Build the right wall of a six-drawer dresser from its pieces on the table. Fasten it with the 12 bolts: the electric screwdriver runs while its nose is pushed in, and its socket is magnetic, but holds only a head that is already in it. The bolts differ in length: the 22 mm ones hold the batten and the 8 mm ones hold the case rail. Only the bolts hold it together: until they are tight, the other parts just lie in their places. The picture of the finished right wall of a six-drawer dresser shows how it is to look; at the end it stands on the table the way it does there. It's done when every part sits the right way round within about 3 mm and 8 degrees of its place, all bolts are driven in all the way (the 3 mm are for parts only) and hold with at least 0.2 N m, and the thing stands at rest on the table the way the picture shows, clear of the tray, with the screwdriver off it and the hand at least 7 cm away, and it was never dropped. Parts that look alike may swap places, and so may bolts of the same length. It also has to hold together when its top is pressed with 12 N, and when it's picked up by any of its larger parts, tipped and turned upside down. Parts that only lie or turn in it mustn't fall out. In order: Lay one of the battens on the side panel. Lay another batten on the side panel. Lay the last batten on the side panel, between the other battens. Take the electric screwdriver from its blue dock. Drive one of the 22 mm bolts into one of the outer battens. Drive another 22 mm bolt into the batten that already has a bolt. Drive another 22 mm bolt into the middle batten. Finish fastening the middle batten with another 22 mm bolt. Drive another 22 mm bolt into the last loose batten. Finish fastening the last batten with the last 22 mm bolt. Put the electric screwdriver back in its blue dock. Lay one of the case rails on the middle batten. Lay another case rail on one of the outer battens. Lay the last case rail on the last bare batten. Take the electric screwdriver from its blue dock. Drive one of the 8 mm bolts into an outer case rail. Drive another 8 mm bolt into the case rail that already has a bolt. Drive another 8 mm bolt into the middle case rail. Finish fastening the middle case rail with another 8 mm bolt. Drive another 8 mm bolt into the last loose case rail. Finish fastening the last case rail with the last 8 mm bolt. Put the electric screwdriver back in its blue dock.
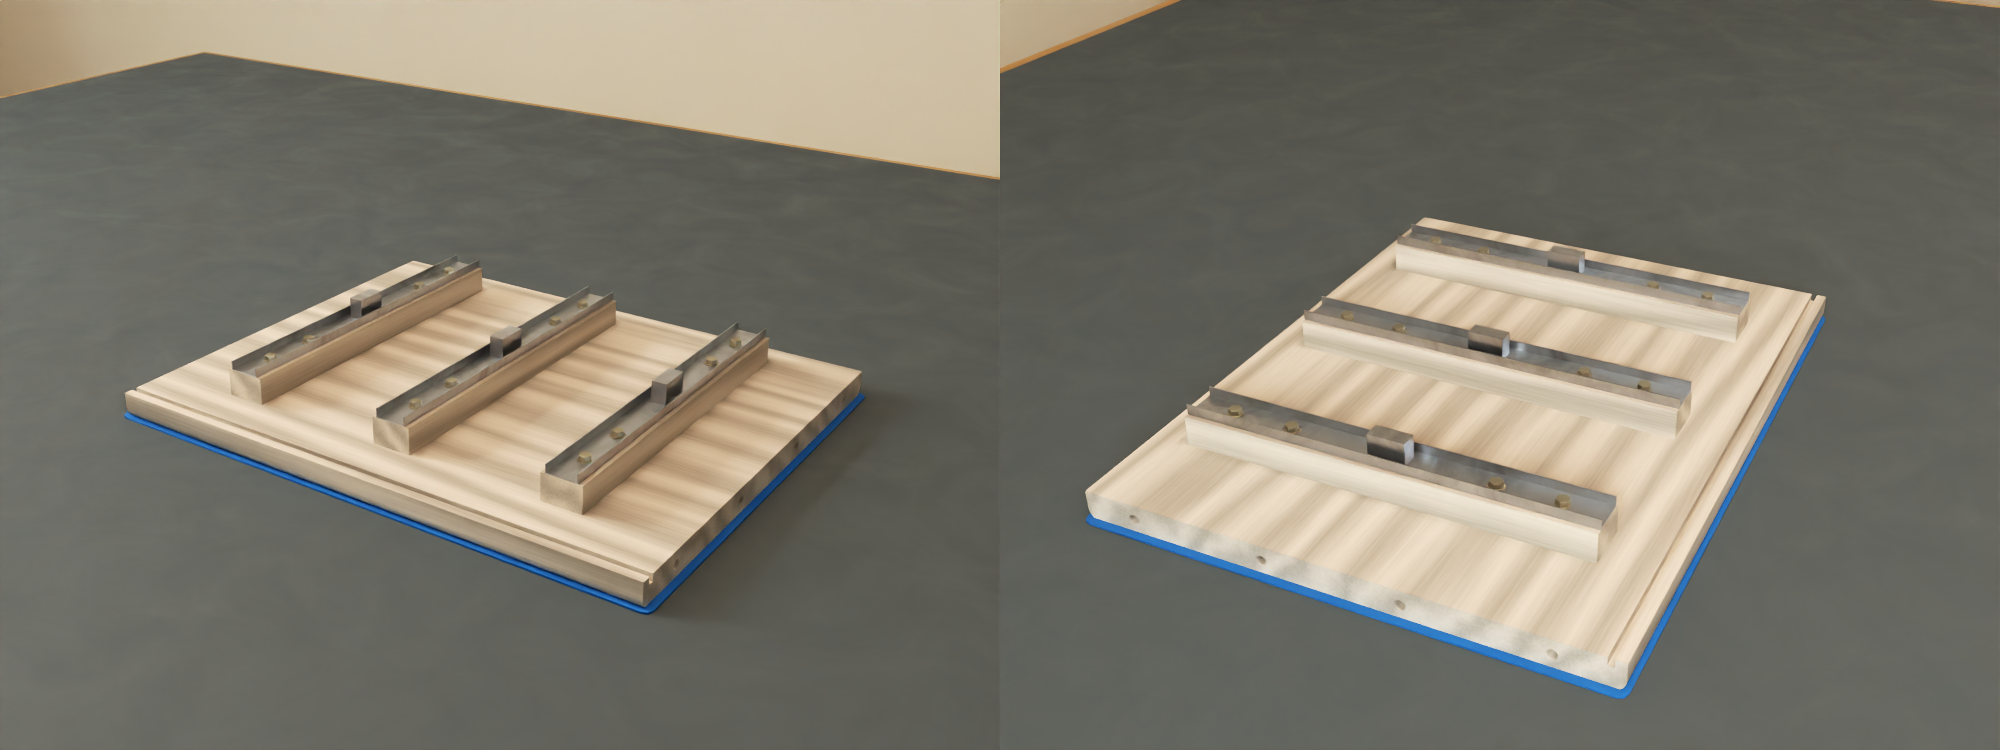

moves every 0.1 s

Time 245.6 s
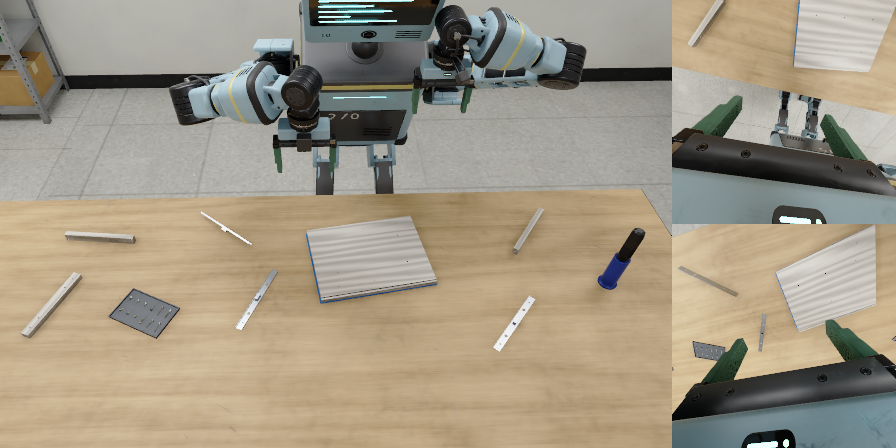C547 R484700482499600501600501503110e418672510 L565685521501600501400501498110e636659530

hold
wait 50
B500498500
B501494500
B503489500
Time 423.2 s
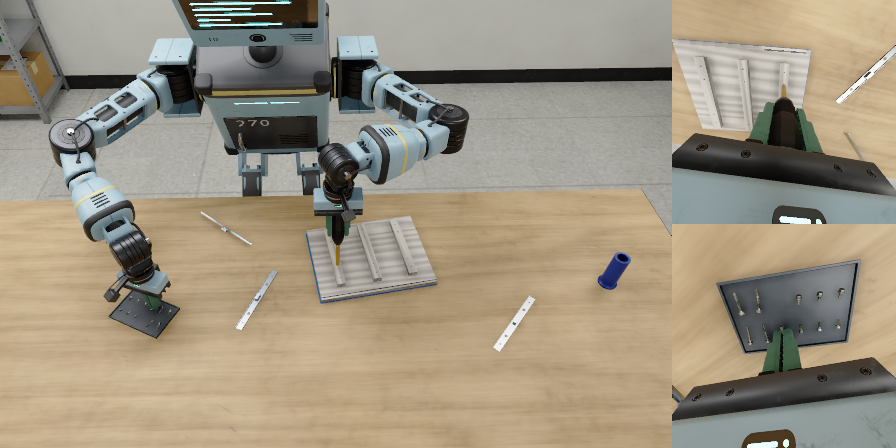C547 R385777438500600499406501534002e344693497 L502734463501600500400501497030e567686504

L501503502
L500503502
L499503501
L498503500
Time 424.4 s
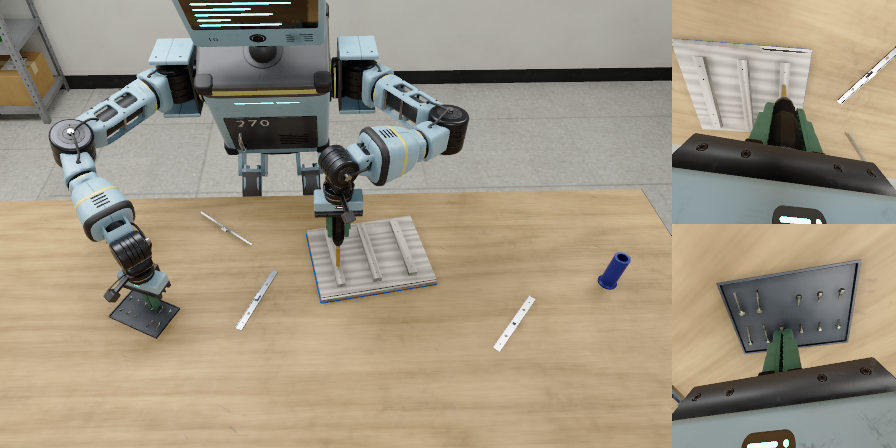C547 R385777438500600499406501534002e344693497 L502735463501600500400501497030e567686504

hold
hold
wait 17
L500501500
L501503501
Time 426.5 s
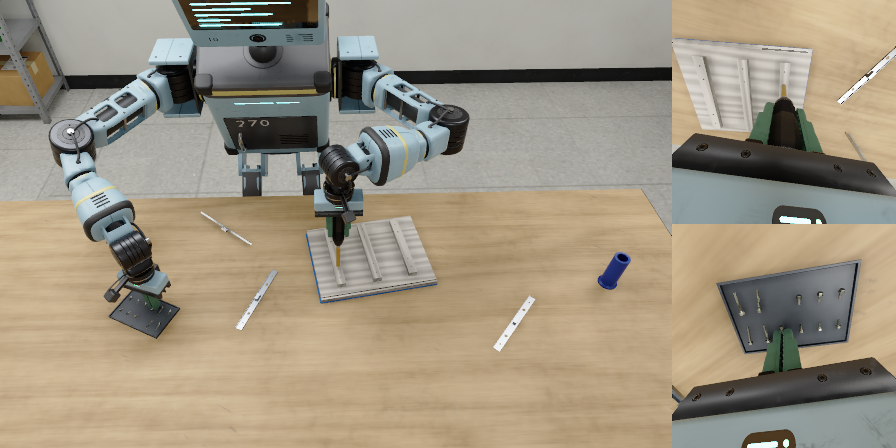C547 R385777438500600499406501534002e344693497 L502735463501600500400501497030e568687505

L501504501
L500504500
L500505500
L500505500
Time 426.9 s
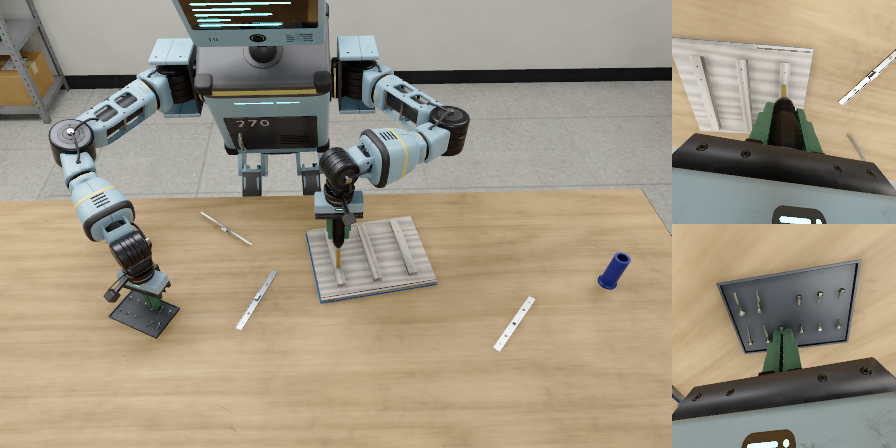C547 R385777438500600499406501534002e344693497 L503737464500600500400500497030e568688505

L500505500
hold
hold
L501504499
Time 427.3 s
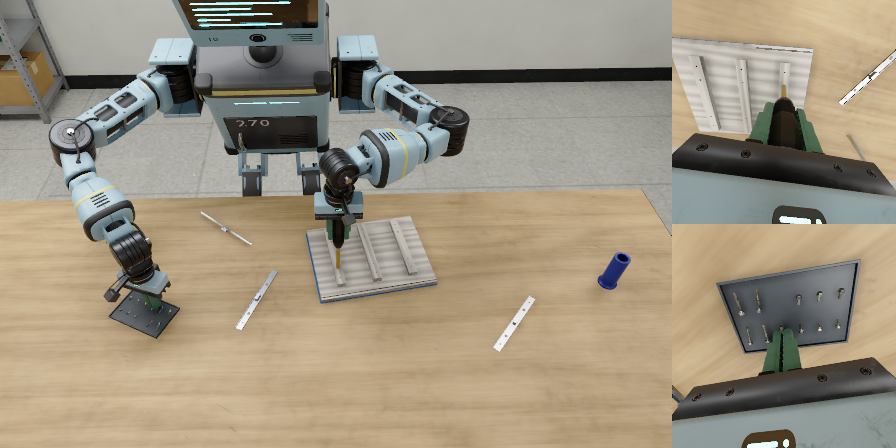C547 R385777438500600499406501534002e344693497 L502737464501600500400501497030e568688505

hold
hold
hold
L500504500
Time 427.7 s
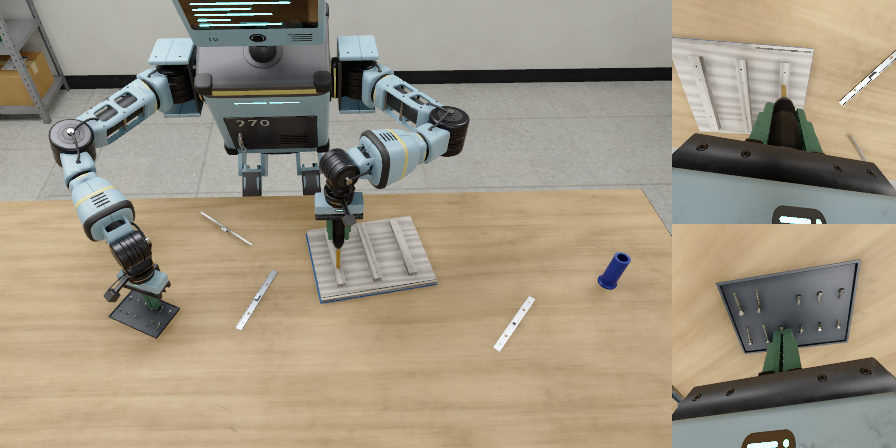C547 R385777438500600499406501534002e344693497 L503737463500600500400500497030e568688505

hold
hold
hold
hold
